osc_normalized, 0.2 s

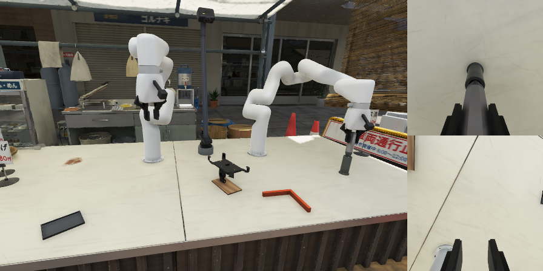R 400 -300 339, 0 0 -100, 50 -87 0, 30. L 391 669 197, 1 0 -100, -26 -97 0, 30. Camera 1206 -245 491, -94 18 -29, 18 98 2

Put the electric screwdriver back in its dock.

[0.000, 0.000, 0.000, 0.000, 0.000, 0.000, 0.33, -0.002, 0.000, -0.020, 0.000, 0.000, 0.000, 1.00]
